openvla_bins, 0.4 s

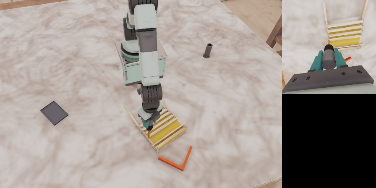R 39 128 944, 0 61 79, 78 -50 38, 36. Camera 1010, 0 -62 -78

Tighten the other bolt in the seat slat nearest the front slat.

130 124 126 128 128 128 1
